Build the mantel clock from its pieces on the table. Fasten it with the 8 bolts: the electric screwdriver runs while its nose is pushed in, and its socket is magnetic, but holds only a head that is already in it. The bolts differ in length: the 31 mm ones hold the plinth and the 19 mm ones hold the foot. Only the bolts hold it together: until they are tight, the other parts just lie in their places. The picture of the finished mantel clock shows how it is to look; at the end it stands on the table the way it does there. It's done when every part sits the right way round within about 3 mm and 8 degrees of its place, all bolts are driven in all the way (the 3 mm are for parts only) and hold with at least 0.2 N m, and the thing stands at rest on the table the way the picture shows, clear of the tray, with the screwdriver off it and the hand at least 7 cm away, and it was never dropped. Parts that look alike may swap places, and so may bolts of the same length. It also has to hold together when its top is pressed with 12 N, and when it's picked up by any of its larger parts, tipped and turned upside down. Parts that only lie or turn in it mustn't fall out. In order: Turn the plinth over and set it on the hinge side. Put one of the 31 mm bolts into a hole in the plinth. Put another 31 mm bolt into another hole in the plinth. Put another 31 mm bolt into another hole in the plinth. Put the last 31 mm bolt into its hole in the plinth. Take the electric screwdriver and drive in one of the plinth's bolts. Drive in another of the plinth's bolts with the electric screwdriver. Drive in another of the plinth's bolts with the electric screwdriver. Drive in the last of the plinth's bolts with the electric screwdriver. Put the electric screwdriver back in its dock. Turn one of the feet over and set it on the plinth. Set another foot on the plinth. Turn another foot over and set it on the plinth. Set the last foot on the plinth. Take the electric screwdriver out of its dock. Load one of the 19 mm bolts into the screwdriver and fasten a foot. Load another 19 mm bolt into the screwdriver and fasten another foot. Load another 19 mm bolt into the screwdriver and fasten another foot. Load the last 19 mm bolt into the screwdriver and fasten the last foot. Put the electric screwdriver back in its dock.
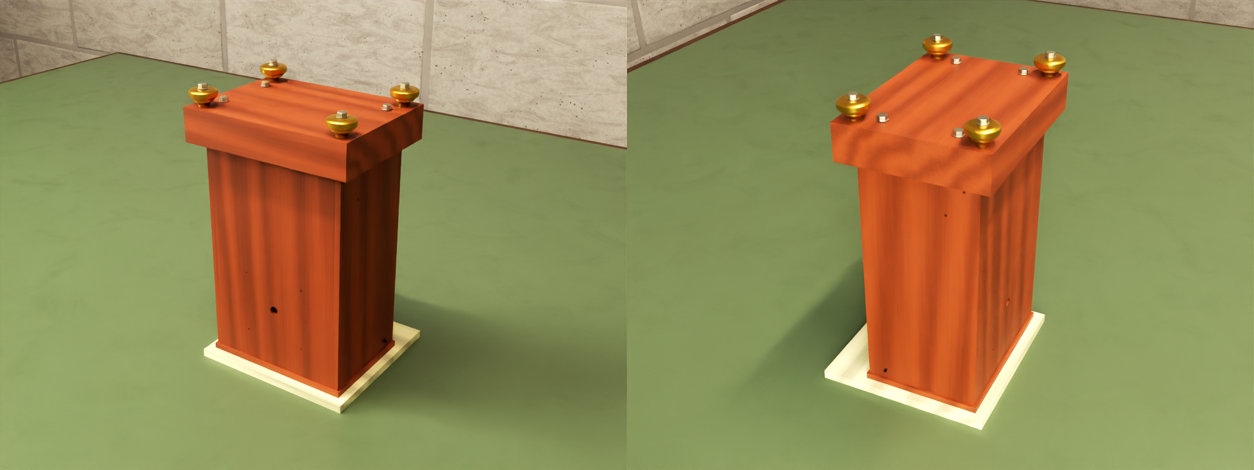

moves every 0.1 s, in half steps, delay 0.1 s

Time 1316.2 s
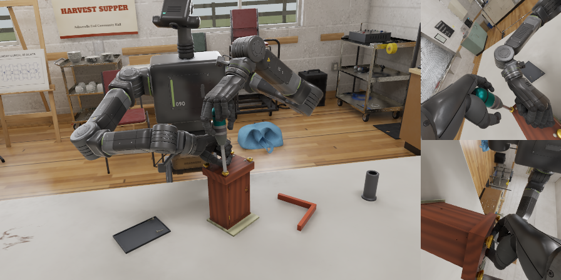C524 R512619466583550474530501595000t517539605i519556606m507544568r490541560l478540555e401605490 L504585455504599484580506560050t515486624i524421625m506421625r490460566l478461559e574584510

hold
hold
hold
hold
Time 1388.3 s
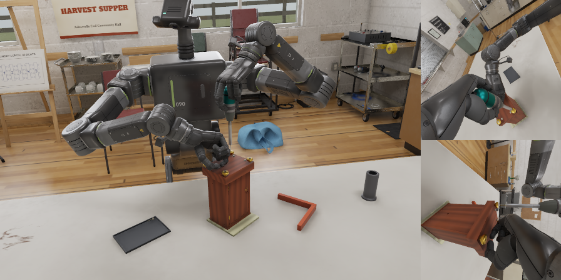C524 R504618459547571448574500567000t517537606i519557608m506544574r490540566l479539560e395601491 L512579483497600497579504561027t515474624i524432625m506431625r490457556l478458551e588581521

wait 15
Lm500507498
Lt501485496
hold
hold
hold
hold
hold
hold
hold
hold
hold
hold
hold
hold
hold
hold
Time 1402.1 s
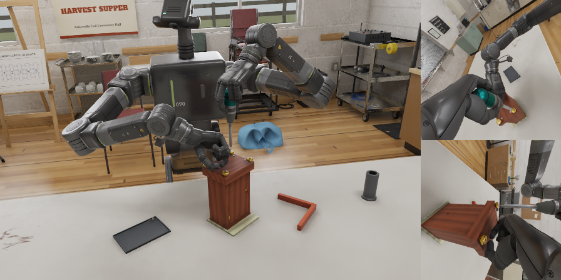C524 R504618459547571448574500567000t517537606i519557608m506544574r490540566l479539560e395601491 L512580483497600497579504561027t515474624i524432625m507431625r490457556l478458551e588582521

L498502504
L499500502
L499500502
L498500504
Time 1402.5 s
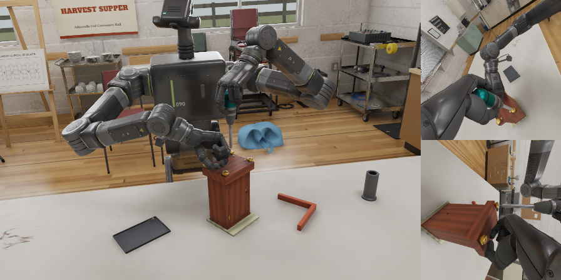C524 R504618459547571448574500567000t517537606i519557608m506544574r490540566l479539560e395601491 L512582483497600497579504561027t515474624i524432625m507431625r490457556l478458551e589583521

L498500504
L499500502
L499500502
hold
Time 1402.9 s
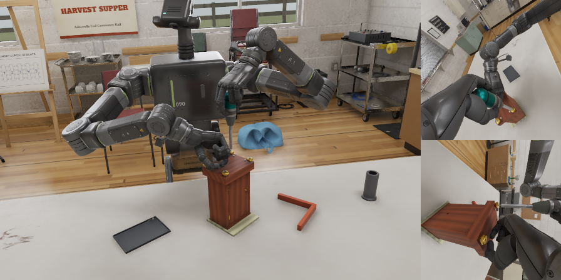C524 R504618459547571448574500567000t517537606i519557608m506544574r490540566l479539560e395601491 L512583483497600497579504561027t515474624i524432625m507431625r490457556l478458551e589584522

L496498503
L496498503
hold
L499498502
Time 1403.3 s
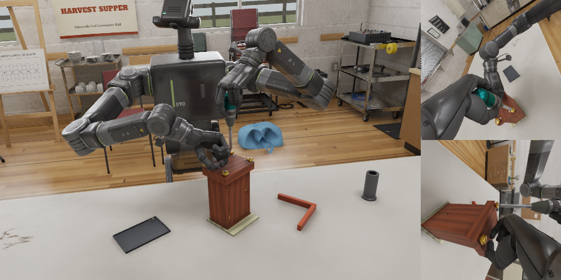C524 R504618459547571448574500567000t517537606i519557608m506544574r490540566l479539560e395601491 L512583483497600497579504561027t515474624i524432625m507431625r490457556l478458551e589584522

L499500502
hold
L499496502
hold
hold
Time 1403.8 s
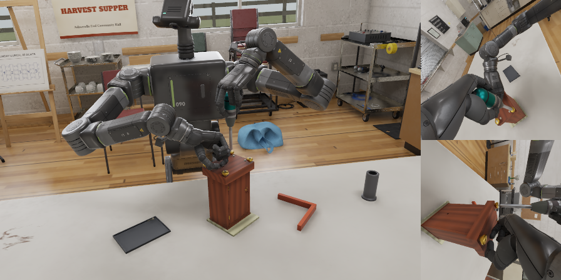C524 R504618459547571448574500567000t517537606i519557608m506544574r490540566l479539560e395601491 L512583483497600497579504561027t515474624i524432625m507431625r490457556l478458551e589584522

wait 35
Lm500508497
hold
hold
Lt502482495i498508498m499509497
L498498504t503474491i498512497m499513495
Lt503473491i498513497m499514495
L499500502t503472490i498514496m500515495
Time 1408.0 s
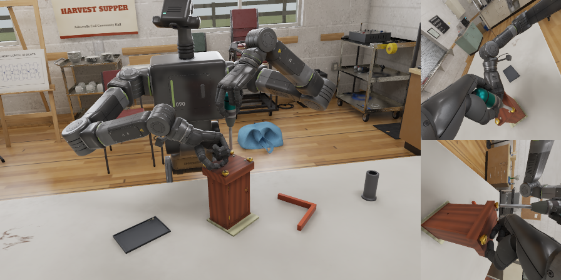C524 R504618459547571448574500567000t517537606i519557608m506544574r490540566l479539560e395601491 L512583483497600497579504561027t516473624i523431625m506431625r490457556l478458551e589584522

hold
L499502502
hold
L499504502t502472490
hold
L499504502
hold
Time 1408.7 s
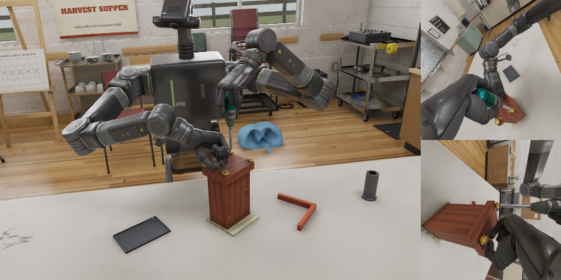C524 R504618459547571448574500567000t517537606i519557608m506544574r490540566l479539560e395601491 L512583483497600497579504561026t516473624i523432625m506431625r490457556l478458551e589584522

L498506504
hold
L499506502500500500500
hold
L499508502
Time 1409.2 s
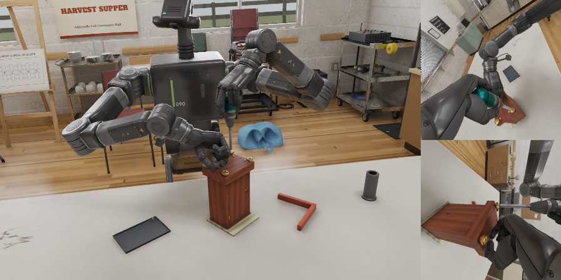C524 R504618459547571448574500567000t517537606i519557608m506544574r490540566l479539560e395601491 L512584483497600497579504561026t516473624i523432625m506431625r490457556l478458551e589585522

L499508502
L499508502
hold
L499508502
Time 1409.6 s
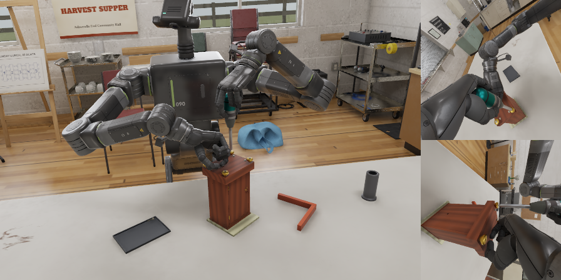C524 R504618459547571448574500567000t517537606i519557608m506544574r490540566l479539560e395601491 L512584483497600496579505561026t515473624i523432625m506431625r490457556l478458551e589585522

L501510503
hold
L499510502
L499496502
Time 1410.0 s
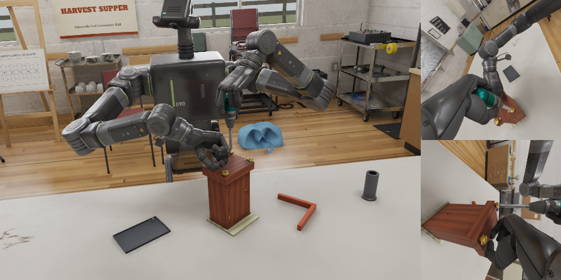C524 R504618459547571448574500567000t517537606i519557608m506544574r490540566l479539560e395601491 L512585483497600496579505561026t515473624i523432625m506431625r490457556l478458551e589585522

hold
hold
hold
hold
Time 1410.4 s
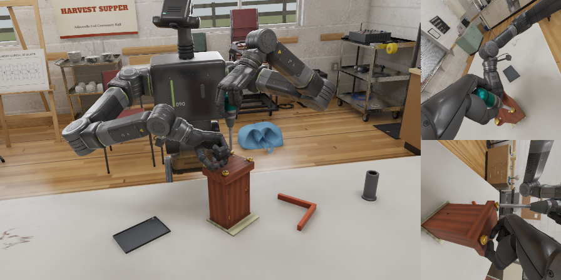C524 R504618459547571448574500567000t517537606i519557608m506544574r490540566l479539560e395601491 L512584483497600497579504561026t515473624i523432625m506431625r490457556l478458551e589585522

hold
L499502502
L499500502
L499498502t502472490
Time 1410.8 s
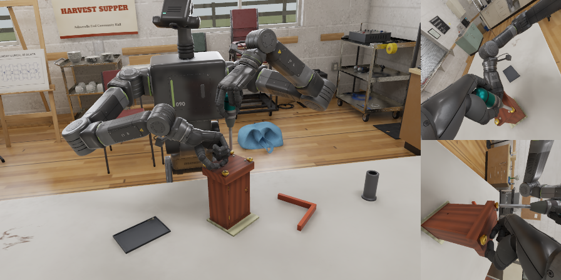C524 R504618459547571448574500567000t517537606i519557608m506544574r490540566l479539560e395601491 L512584483497600497579504561026t515473624i523432625m506431625r490457556l478458551e589585522

L499496502
hold
hold
hold
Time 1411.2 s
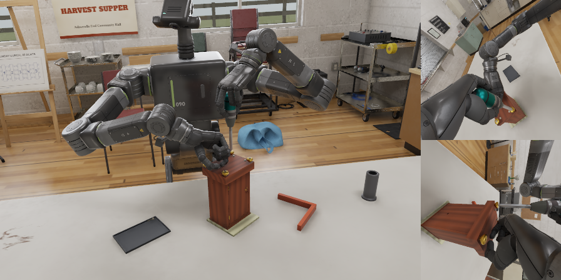C524 R504618459547571448574500567000t517537606i519557608m506544574r490540566l479539560e395601491 L512583483497600497579504561026t515473624i523432625m506431625r490457556l478458551e589585522

Lm499515494
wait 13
Lt502472490
hold
hold
hold
hold
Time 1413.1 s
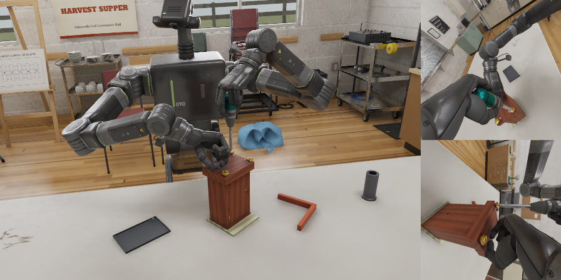C524 R504618459547571448574500567000t517537606i519557608m506544574r490540566l479539560e395601491 L512583483497600497579504561026t515473624i523432625m505431625r490457556l478458551e589585522

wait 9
Lt501472490
hold
hold
hold
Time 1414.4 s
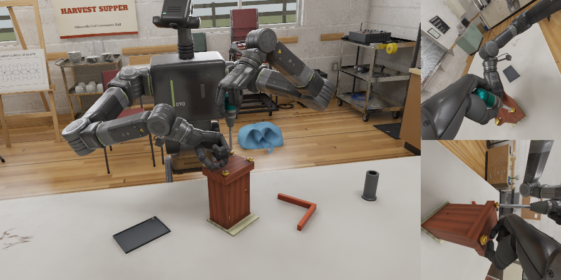C524 R504618459547571448574500567000t517537606i519557608m506544574r490540566l479539560e395601491 L512583483497600497579504561026t514473624i523432625m505431625r490457556l478458551e589585522

Lt502472490
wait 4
R499502502
R499504502
R499506502
R499506502 Lt503472490
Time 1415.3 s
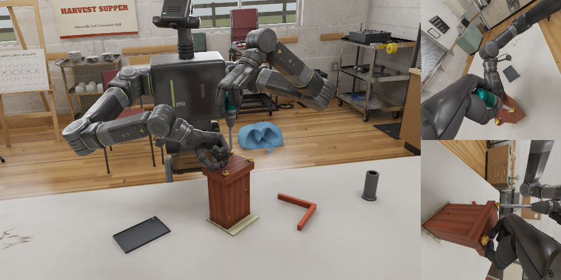C524 R504619459547571448574500567000t517537606i519557608m506544574r490540566l479539560e395601491 L512583483497600497579504561026t514473624i523432625m505431625r490457556l478458551e589585522

R499510502
hold
Ri500500501
hold
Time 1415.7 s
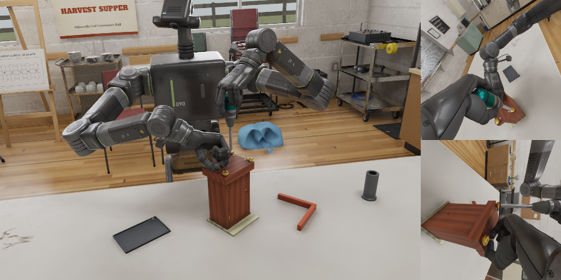C524 R504619459547571448574500567000t517537606i519556607m506544574r490540566l479539560e395601491 L512583483497600497579504561026t514473624i523432625m505431625r490457556l478458551e589585522

Rt501502499i500498500m500500497r500500498l500501498
R496510503r500500497l501500497
Rm500500497e508528506
Rm500500497r500500497l500500498
R497512501m500500497l500500498
Rm500500497r500501498l500501498 L497500501
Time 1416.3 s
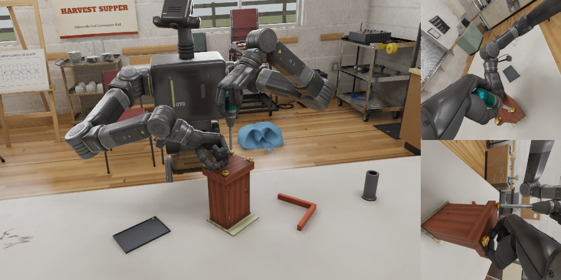C524 R504619459547571448574499567000t518539605i519555607m506544571r490540563l479539557e396605492 L512583483497600497579504561026t514473624i523432625m505431625r490457556l478458551e589585522

R495510502
Rt500500501i500500501 L499502502
Rm500500501 L499504502500502500500
Rt500499501l500500501
Rm500500502r499500501 L497504501
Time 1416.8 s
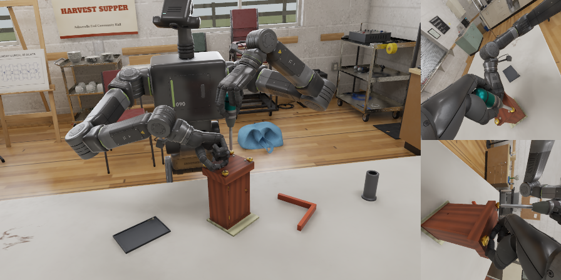C524 R504619459547571448574499567000t518540605i519555607m506544568r491541561l479540555e396605492 L512584483497600497580505560026t514473624i523432625m505431625r490457556l478458551e589585522

Ri500500501
Rm500500502r500499502l500500501 L497504501
Rm500500502l500499502 L499504502
Ri500501501m500500502r500500502 L499506502
Rm500500502
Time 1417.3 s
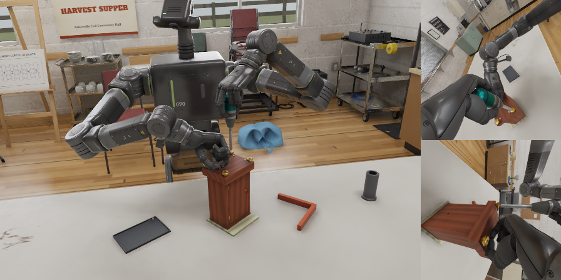C524 R504619459547571448574499567000t517539605i519555607m506543571r490540563l479539557e396605492 L512584483497600497580505560026t514473624i523432625m505431625r490457556l478458551e589585522

Rt500498501
Rt500499501r500500501
Ri500500501 L499506502500502500500
hold
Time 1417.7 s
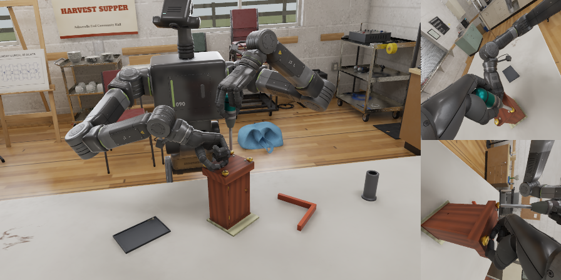C524 R504619459547571448574499567000t517539605i519556607m506543572r490541564l479539558e396605492 L512584483497600497580505560026t515473624i523432625m505431625r490457556l478458551e589585522

Rm500500499r500500499
hold
Rl500500499
hold
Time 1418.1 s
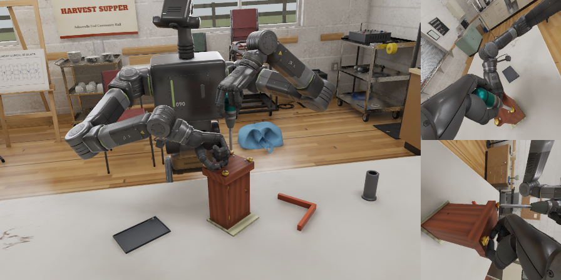C524 R504619459547571448574499567000t517539605i519556607m506543571r490541564l479539558e396605492 L512584483496600497580505559026t515473624i523432625m505431625r490457556l478458551e589586522

hold
hold
hold
hold
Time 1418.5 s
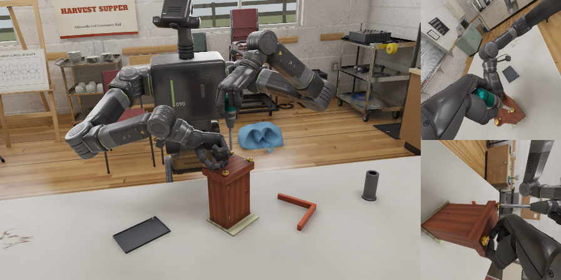C524 R504619459547571448574499567000t517539605i519556607m506543571r490541563l478539557e396605492 L512584483496600497580505559026t515473624i523432625m505431625r490457556l478458551e589586522

Rl501500501 L499504502501502498500
hold
L497506501
hold
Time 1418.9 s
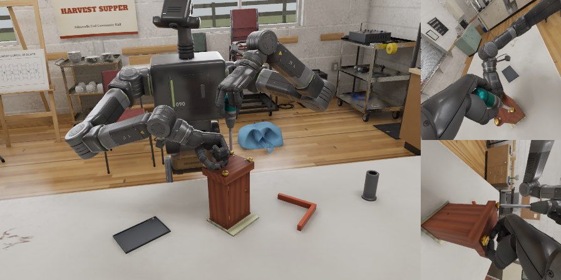C524 R504619459547571448574499567000t517539605i519556607m506543571r490541563l479539558e396605492 L512585483497600497581504559026t515473624i523432625m505431625r490457556l478458551e589586522

Rm500500501
hold
Rr500500501
hold
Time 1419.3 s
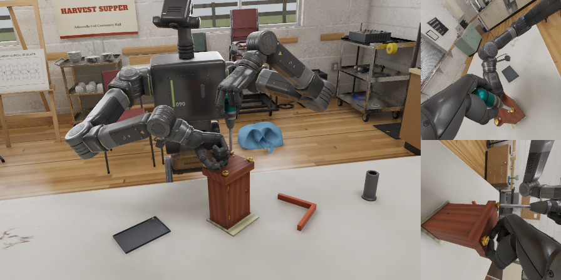C524 R504619459547571448574499567000t517539605i519556607m506543572r490541564l479539558e396605492 L512585483497600497581504559026t515473624i523432625m505431625r490457556l478458551e589586522

hold
L500504500500502500500
hold
hold
